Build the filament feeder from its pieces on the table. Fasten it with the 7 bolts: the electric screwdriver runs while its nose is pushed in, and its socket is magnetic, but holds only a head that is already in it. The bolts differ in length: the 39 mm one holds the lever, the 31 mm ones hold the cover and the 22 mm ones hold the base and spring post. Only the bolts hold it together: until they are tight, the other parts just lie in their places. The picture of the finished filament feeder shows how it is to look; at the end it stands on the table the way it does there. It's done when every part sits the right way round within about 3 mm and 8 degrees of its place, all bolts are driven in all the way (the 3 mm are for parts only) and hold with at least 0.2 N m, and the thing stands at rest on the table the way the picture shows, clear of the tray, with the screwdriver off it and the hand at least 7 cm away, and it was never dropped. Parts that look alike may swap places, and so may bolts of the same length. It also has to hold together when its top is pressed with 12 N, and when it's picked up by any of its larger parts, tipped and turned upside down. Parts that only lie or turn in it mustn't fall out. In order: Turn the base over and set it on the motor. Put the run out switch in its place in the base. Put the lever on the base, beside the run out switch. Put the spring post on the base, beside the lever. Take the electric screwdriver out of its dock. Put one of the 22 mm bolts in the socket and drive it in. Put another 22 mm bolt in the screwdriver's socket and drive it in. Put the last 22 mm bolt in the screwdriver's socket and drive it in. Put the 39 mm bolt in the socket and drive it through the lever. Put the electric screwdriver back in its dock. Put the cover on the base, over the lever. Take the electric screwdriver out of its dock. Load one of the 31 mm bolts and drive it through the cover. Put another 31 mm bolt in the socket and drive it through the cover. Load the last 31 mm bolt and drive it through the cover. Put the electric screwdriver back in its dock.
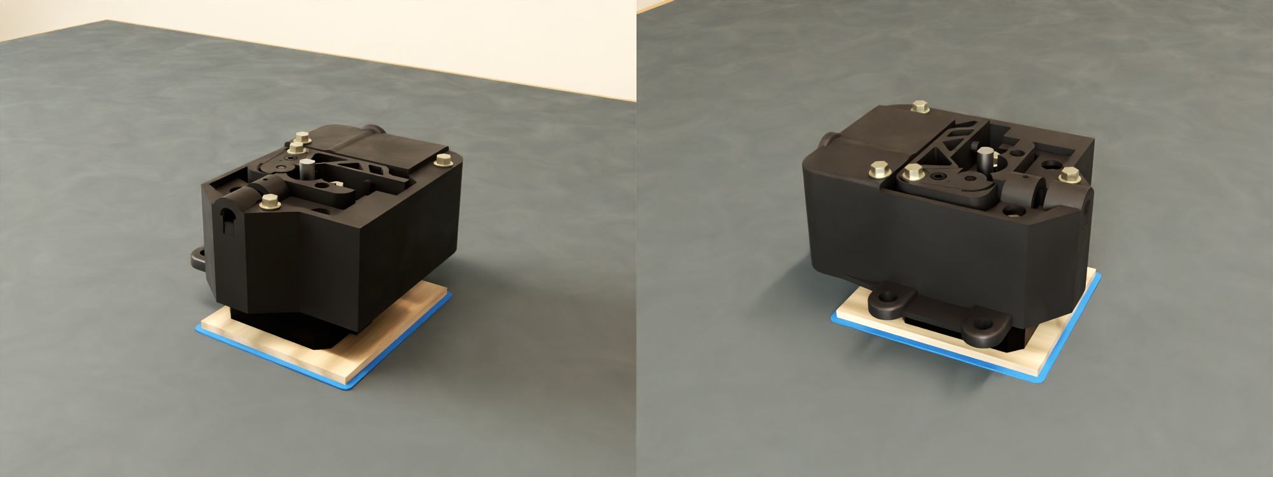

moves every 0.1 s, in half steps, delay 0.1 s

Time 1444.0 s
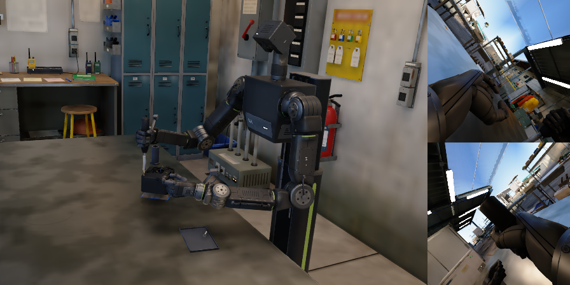C516 R450611626565492424424484437000t530553587i516529561m504527561r493524558l482523557e498634719 L468635595425479563564501577009t515476590i515445591m506464562r492466555l482467550e589647599

R502508501t499510493
Rr498511485
hold
hold
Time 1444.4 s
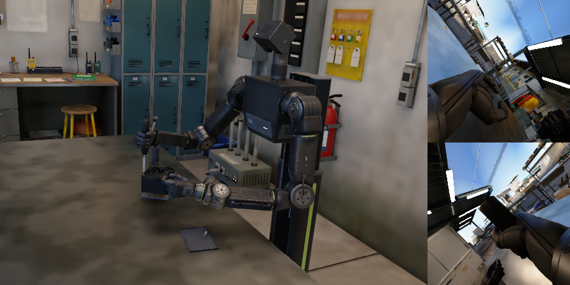C516 R450612626565492424424484437000t530553587i516529561m505527561r493524558l482523557e498634719 L468635595425479563564501577009t515476590i515445591m506464562r492466555l482467550e589647599

Ri502509482
Rr499511485
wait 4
R502502501t498510494
R502506501
R503510499
R504512500
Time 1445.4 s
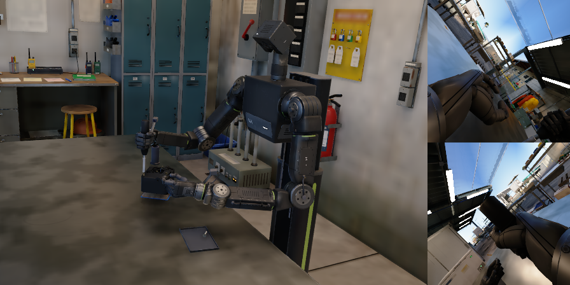C516 R450613626565492424424484437000t530553587i516529561m505527561r493524558l482523557e498635719 L468635595425479563564501577009t515476590i515445591m506464562r492466555l482467550e589647599

R504512500
R504512502
R502514501
R502514501
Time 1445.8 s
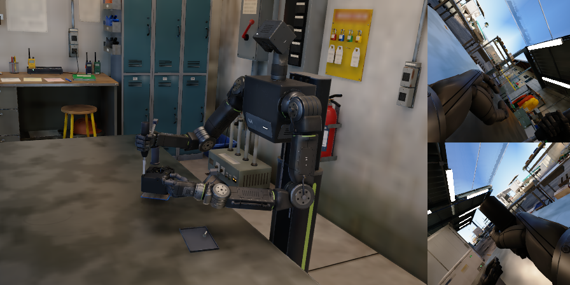C516 R450615626565492424424483437000t530553587i516529561m505527561r493524558l482523557e499635719 L468635595425479563564501577009t515476590i515445591m506464562r492466555l482467550e589647599

hold
L500500500
Rr499511485
R499508502
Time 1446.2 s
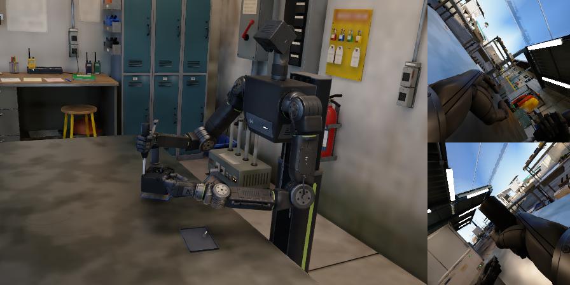C516 R451616626565493424424483437000t531553587i516529561m505527561r493524558l482523557e499635718 L469635595425479563564501577009t515476590i515445591m506464562r492466555l482467550e589647599

Rt497510493
R499508502
hold
R499508502
